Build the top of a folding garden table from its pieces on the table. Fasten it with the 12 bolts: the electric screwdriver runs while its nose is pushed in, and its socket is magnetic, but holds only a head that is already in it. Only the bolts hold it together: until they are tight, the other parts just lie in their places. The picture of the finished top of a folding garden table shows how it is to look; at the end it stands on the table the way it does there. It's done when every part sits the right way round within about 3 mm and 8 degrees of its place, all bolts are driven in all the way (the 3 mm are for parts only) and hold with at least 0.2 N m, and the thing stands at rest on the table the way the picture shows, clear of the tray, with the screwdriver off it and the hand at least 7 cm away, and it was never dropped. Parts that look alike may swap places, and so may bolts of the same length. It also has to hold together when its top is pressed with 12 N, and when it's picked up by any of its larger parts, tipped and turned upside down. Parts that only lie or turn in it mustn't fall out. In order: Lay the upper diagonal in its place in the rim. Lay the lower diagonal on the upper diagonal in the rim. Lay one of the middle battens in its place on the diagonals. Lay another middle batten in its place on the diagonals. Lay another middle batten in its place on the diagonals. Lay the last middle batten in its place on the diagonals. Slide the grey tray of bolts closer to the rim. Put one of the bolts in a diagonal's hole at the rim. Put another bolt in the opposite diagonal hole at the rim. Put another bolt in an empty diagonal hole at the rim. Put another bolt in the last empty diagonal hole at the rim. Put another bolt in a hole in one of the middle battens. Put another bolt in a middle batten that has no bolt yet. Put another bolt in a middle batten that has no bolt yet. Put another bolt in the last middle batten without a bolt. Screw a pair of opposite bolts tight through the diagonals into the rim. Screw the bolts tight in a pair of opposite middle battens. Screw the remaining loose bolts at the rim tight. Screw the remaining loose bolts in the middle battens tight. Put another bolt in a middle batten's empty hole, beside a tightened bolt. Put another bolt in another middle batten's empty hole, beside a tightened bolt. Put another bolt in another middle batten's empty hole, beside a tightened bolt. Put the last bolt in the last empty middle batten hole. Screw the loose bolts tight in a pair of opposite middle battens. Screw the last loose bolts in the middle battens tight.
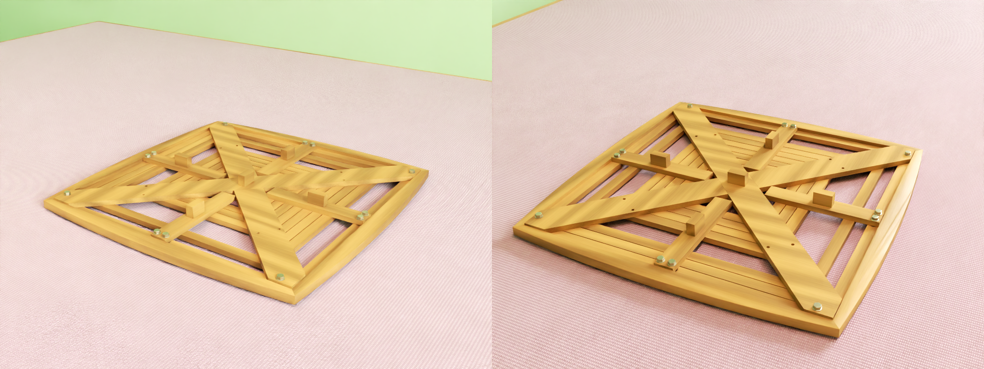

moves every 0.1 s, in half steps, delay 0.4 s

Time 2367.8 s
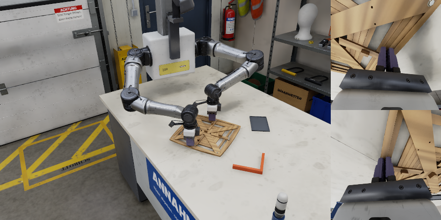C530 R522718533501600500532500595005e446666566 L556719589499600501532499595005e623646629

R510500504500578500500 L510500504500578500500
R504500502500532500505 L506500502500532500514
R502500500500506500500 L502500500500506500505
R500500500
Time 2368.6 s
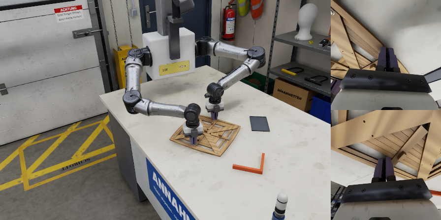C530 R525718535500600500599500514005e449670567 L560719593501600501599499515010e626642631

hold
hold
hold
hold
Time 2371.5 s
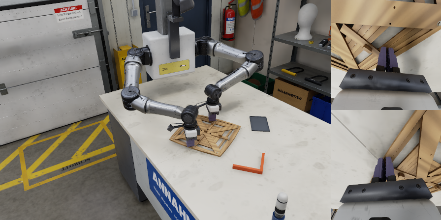C530 R522718532501600500502500600005e447664566 L556719587499600501501499600005e623647629

R516500510502610500500 L514500508500612500500
R512500506502578500500 L510500504500578500500
R506500502500532500514 L504500502500532500515
R500500500500506500504 L500500500500508500505
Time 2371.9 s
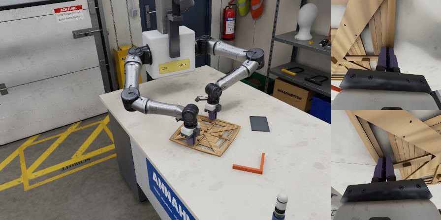C530 R523718534501600499576500565005e447667567 L557719591500600502575499566005e624644630

L500498500
hold
hold
hold
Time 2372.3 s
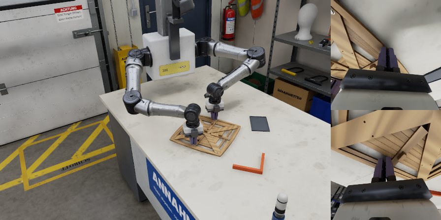C530 R525718535500600499599500514005e449671567 L560719593501600502599499515005e626642631

hold
hold
L500500500500498500500
R496498498500466500500 L496500498500466500500
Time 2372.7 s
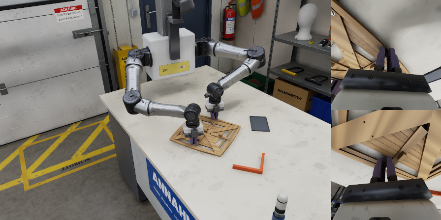C530 R525718535500600500599500514009e449671567 L560719593501600502599499514010e626642631

R490498496500420500500 L490500496500420500500e494504492
R486500492500396500500 L486500492500394500500
R486500488500390500507 L486500488500388500506
R490500488500388500500 L488500488500388500500
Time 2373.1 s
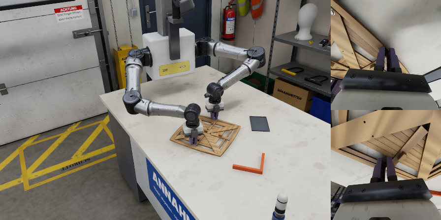C530 R525718535500600500597500525009e449670567 L559718592501600502597499525010e625643631

R494500486500388500500 L492500486500390500500e492510492
R498500484500386500500 L498500484500388500500
R500498484500388500500 L500500484500390500500
R502498490500422500500 L500500488500422500500
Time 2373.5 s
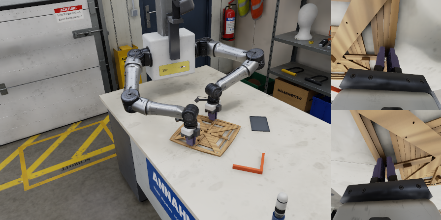C530 R522718533501600500557500582009e447668566 L557719590500600502556499583010e624644630

R500500496500468500500 L500502496500466498500
L500500500
hold
hold
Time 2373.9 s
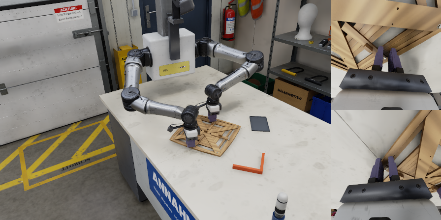C530 R522718531501600500479500598016e447665565 L556718586498600501479499598016e623647629

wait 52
R500500500500500500494 L500500500500500500494
hold
R502500500502500500490 L502502500500500502490
hold
hold
hold
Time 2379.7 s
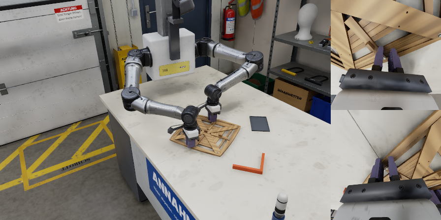C530 R522718531501600500473500596016e447665565 L557719586499600501472499596016e623648628

hold
hold
hold
hold
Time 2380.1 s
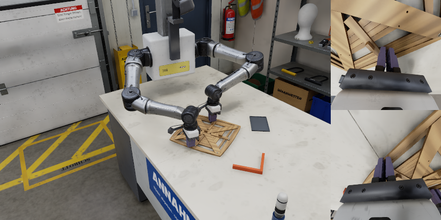C530 R522718531501600501473499596005e448665565 L557719586498600501472499596006e623648629

R500500502500510500500 L500500502500512500500
R498500508500550500500 L500500508500552500500
R500500514500592500500 L500500514500592500500
R502500516500610500500 L504500516500610500500e504486502
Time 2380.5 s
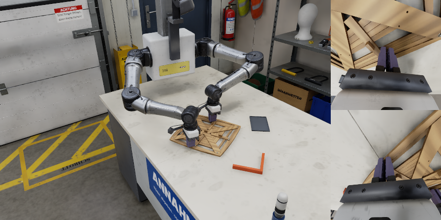C530 R522718531501600501473499596005e448665565 L557719586498600501472499596005e623648629

R506500516500612500500e496514504 L506500516500612500500
R508500514500612500500 L510500514500612500500
R512500510500614500500 L512502512500612500500
R514502508500612500500 L512502510500612500500
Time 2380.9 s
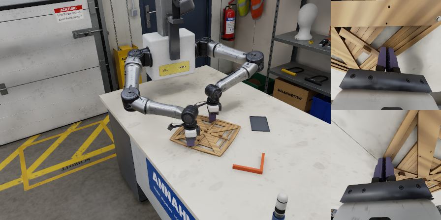C530 R522718532501600501509499600005e447666566 L556719587499600501509499600005e623648629

R514500506500600500500 L512500506500602500500
R508500504500560500500 L508500504500560500500
R502500502500520500505 L502500500500520500514
L500500500500502500504
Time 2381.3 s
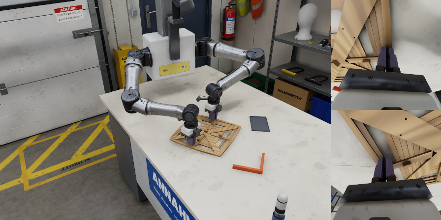C530 R523718534501600500581499558005e447669566 L558719591500600502581499559005e625644630

R498498500
L498500500500500500500
hold
R500500500
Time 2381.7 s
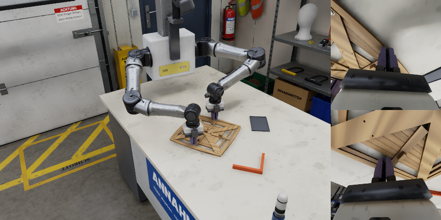C530 R525718535501600499599500514005e449671567 L560719593501600502599499514005e626643632

hold
hold
R498500500500490500500 L500500500500488500500
R494500496500448500500 L494500498500448500500e496500494
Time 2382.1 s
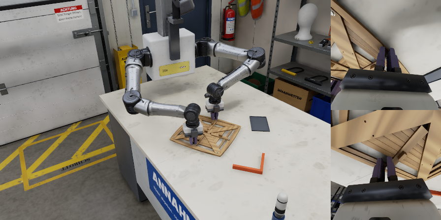C530 R525718535500600500599500514010e449670567 L560719593501600502599499514009e626643632

R488498494500408500500 L488500494500408500500
R486498490500392500500 L486498490500392500500
R488500488500388500500 L488500488500388500500
R492500488500388498500 L492500488500388500500e492510492
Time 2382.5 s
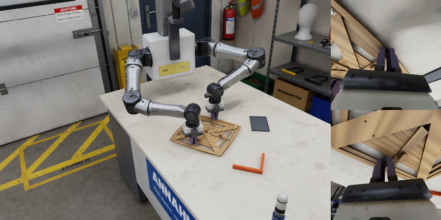C530 R525718535500600500598500517010e449670567 L560719593501600502598499518009e626644632

R496500486500388498500 L496500486500388500500
R498500484500388500500 L498498484500388500500
R500500484500398500500 L500500486500400500500
R502500492500440500500 L502502492500440500500e496502498
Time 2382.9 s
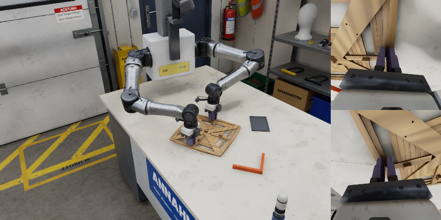C530 R522718533501600500558499581010e447667566 L557719590500600502558499581009e624646630

R500500498500480500496 L500500498500480500497
R500502500 L500500500
hold
hold
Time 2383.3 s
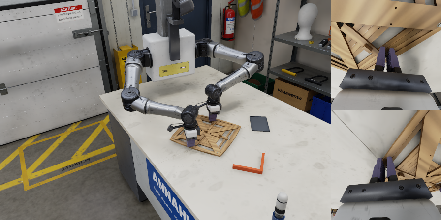C530 R522718531501600501480499598010e447665565 L557719586499600501480499598009e623649629

hold
hold
hold
hold
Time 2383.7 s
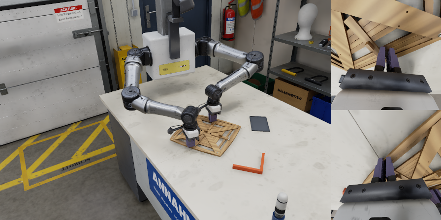C530 R522718531501600501472499596005e448664565 L557719586499600501472499596006e623648629

R500498502500512500500 L500500500500510500500
R500498508500552500500 L500500506500552500500
R500500514500592500500e492518502 L498500514500592500500
R502500516500610500500 L502500516500610500500e504486502
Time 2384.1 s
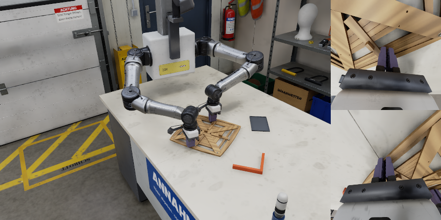C530 R522718531501600501472499596005e448664565 L557719586498600501472499596005e623648629

R504500516500612500500 L504500516500612500500
R508498514500612500500 L508500514500612500500
R512500510500612500500 L512500512500612500500e506486506
R514500508500612500500 L514500508500612498500
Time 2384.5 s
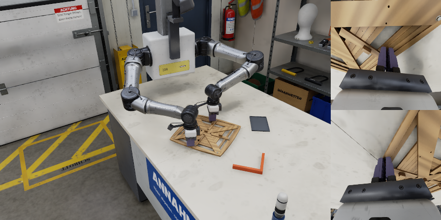C530 R522718532501600500509499600005e447665566 L556719588499600501509499600005e624648629

R514500506500602500500 L514500506500602498500
R508500502500560500500 L508500502500560500500
R502498500500520498514 L502500500500518500505
R500498500500502498505 L500500500
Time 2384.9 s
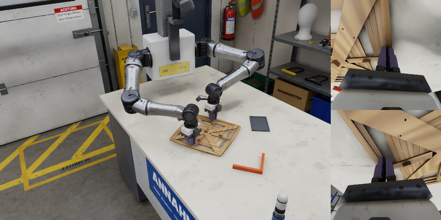C530 R523718534501600500581500559005e447669566 L558719591500600502581499559005e625644631

L500500500500500500500
hold
hold
hold
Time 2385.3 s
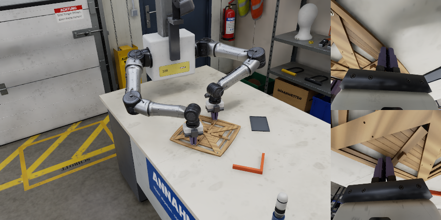C530 R525718535501600500599499514005e449671567 L560719593501600501599499514005e626643632

R498500498500488502500 L498500500500488500500
R492500496500448500500 L492500496500448500500e494500494
R488500494500408500500e488482496 L488500494500408500500
R484500492500390500500 L486498492500390500500e492510492
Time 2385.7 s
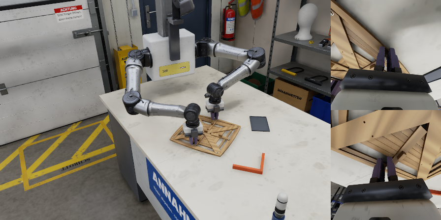C530 R525718535501600500599499514010e449671567 L560719593501600501599499514010e626643632

R490496488500388500506e494476498 L488498488500388500506
R492504488500388500500 L492502488500388500500
R496498484500388498500 L494498484500388500500
R498504484500388500500 L498504484500388500500
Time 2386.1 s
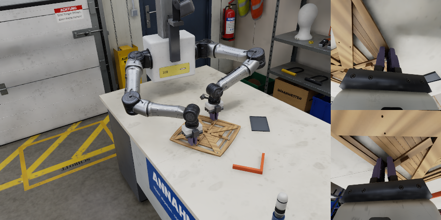C530 R524718534501600500587499550010e447670566 L558719592501600502587498550010e625643630

R500498486500398500500 L498500486500398500500
R500500492500440500500 L500500492500440500500
hold
hold
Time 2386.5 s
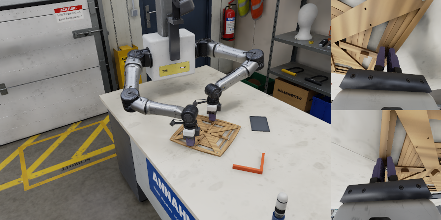C530 R522718532501600501520499598011e446666565 L557719588499600502520499598010e623646629

hold
hold
hold
hold
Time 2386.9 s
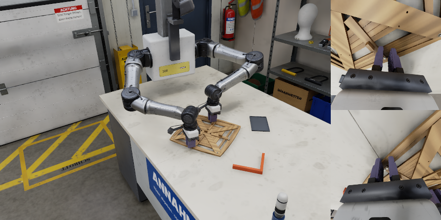C530 R522718531501600501472499596016e447665565 L557719586499600501472499596016e623648629

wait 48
R502500500500500500494 L500500500500500500494
hold
R502500500500498500490 L502500500500498500490
hold
hold
hold
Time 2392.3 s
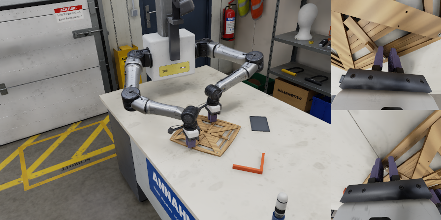C530 R522718531501600501472499596016e447665565 L557719586499600501472499596016e623648629

R500500500500500500497
hold
R500500500500504500500 L500500500500504500500
R498500506500540500508 L500500506500538500500
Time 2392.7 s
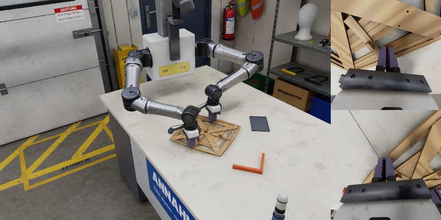C530 R522718531501600501472499596005e448665565 L557719586499600501471499596005e623648629

R498500512500584500500 L500500512500582500500
R500500516500606500500 L502502516500606500500e504488504
R504500516500610500500 L504502516500612500500
R508500514500612500500 L508502514500612500500
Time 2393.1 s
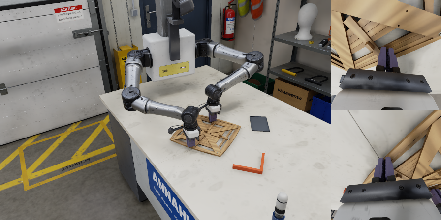C530 R522718531501600501484499599004e447665565 L557719586499600501483499599005e623648629

R510502512500612500500 L510500512500612500500
R512500510500612500500 L514500510500612500500
R514500508500608500500 L514500508500608500500e506484506
R510500504500574500500 L510500504500574500500
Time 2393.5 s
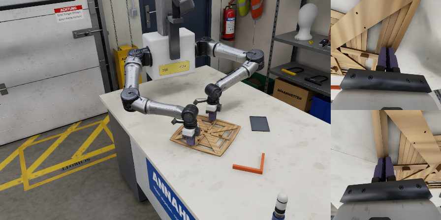C530 R523718534501600500562499579005e447667566 L557719590500600502561499579005e624646630

R504500502500530500514 L504500502500530500514
R502500502500506500505 L502500500500506500505
L500500500
hold
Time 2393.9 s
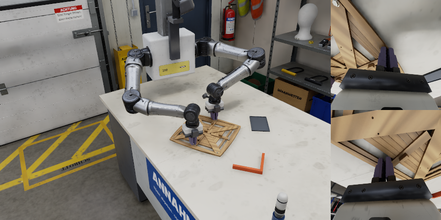C530 R525718535501600499598500520005e448669567 L560719592501600501598499521005e626644631

R500500500
hold
R498500498500496500500 L500500500500496500500
R494500498500462500500 L496500498500460500500
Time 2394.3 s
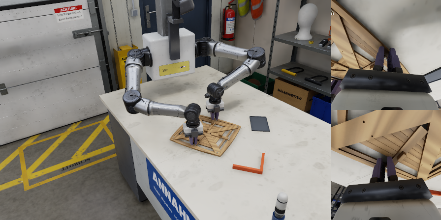C530 R525718535500600499599500514010e449670567 L560719593501600501599499514017e626643632

R488500496500418500500 L488500496500416500500
R486500492500394500500 L484500492500394500500e490508490
R488500488500388500500e492492494 L486500488502390500500
R492500486500388500500 L492500486500388500500e492510490
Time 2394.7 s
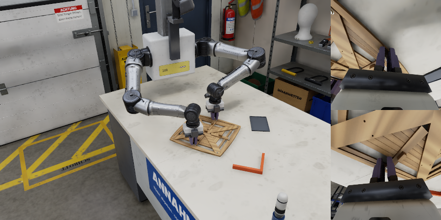C530 R525718535500600499598500519010e449670567 L560719593501600501598499520010e626643632

R494500488502388500500e498496494 L494502488500388500500
R496496486500388500500 L498496486500388500500
R500498482500392500500 L500500484500392500500
R502504488500426500500 L502504488500426500500
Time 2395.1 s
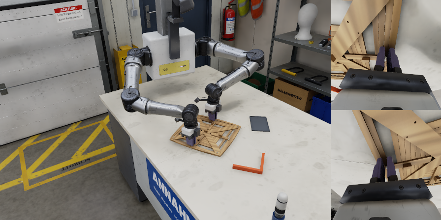C530 R523719533501600500555500583010e447667566 L557719590500600502555499584010e624646630

R502500496500470500496 L502500496500470500496
hold
R500500502
hold
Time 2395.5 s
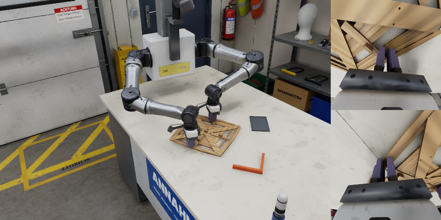C530 R522718531501600501478499598010e447665565 L557719586499600501477499597010e623648629

hold
hold
hold
hold
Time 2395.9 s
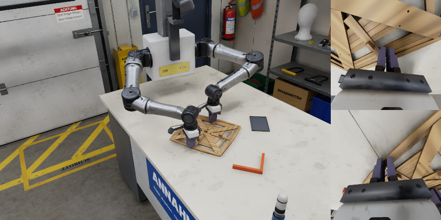C530 R522718531501600501472499596007e448665565 L557719586499600501471499596006e623648629

R500500500500504500500 L500500500500504500500
R500500504500538500500 L498500506500538500500
R500500512500582500500 L498500512500584500500
R502502516500606500500 L502500514500606500500e504486502
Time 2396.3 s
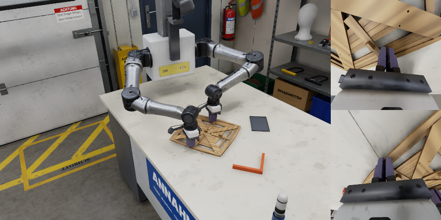C530 R522718531501600501472499596005e448665565 L557719586499600501471499596005e623648629

R504500516500612500500e496512502 L504500516500610500500
R508500514500612500500 L508500514500612500500
R510500512500612500500 L510500512500612500500
R512502510500612500500 L512500510500612500500
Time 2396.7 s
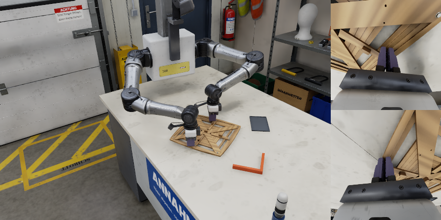C530 R522718532501600501513499599005e447666565 L557719588499600501513499599005e623648629

R514500508500608500500 L514500508500608500500
R510500504500574500500 L510500504500572500500
R504500502500528500505 L504500502500528500514
L500500500500506500505
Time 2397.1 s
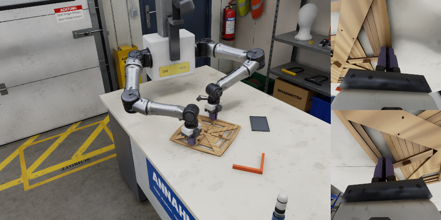C530 R524718534501600500584499555005e447668566 L558719591500600502583499555005e625645630

R500500500500500500500 L500498500
hold
hold
hold
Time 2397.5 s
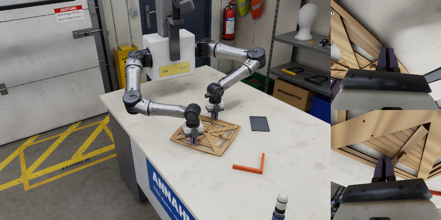C530 R525718535500600499599500514005e449670566 L560719593501600501599499515005e626644632

hold
hold
R500500500500496500500 L500500500500496500500
R494500498500462500500 L494500498500462500500e494498494
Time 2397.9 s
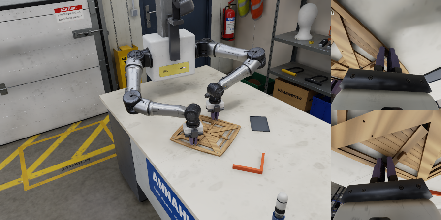C530 R525718535500600499599500514010e449670566 L560719593501600501599499515010e626644632

R488498496500418500500 L488500496500418500500
R486498492500394500500 L486500492500394500500
R488496488500388500506 L488500488500388500506
R492500486500386500500 L492500486502386500500e490508490
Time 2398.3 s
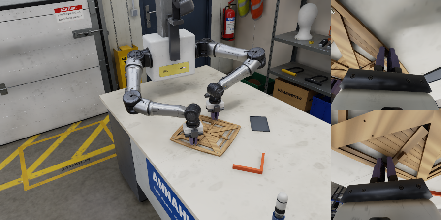C530 R525718535500600499598500519010e449670566 L560719593501600501598499520010e626644632

R494500486500388500500e500484500 L494500486500388500500
R496500484500388500500 L496500484500388500500
R500500484500390500500 L500500484500390500500
R502502490500426500500 L502502492500428500500
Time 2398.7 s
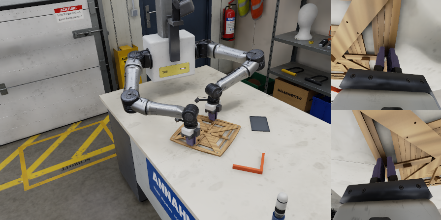C530 R523718533501600500546500589010e446668565 L557719589499600502545499589010e624646630

R502498498500472500500 L500498496500472500500
L500500500
R500500500
hold
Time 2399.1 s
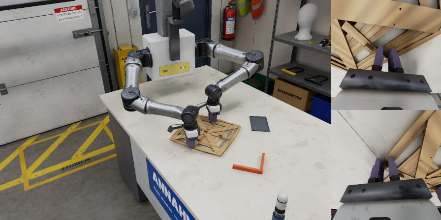C530 R522718531501600501474500597016e447665565 L557719586498600501474499597016e623647629

hold
hold
hold
hold
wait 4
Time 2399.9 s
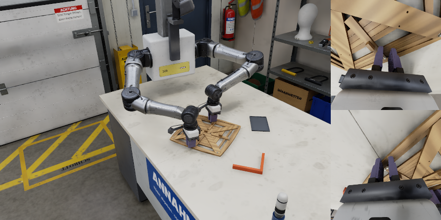C530 R522718531501600501472500596016e447665565 L557719586498600501472499596016e623648629

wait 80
R500500500500500500494 L500500500500500500494
R500500502 L500502500
R500502502502500500490 L502502502500500500490
hold
R500502500500500500500 L500500500
hold
hold
L500500500500500500497
R498500502500514500500 L500500502500514500500
